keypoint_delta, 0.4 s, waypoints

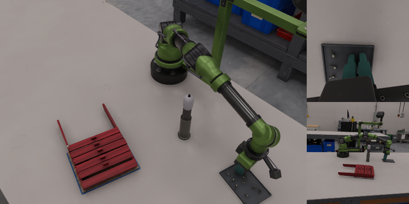R 293 893 529, -9 99 10, 74 0 67, 8. Camera 910, 0 73 68, 100 0 0

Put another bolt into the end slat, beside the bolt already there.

R499493500507500505495500494
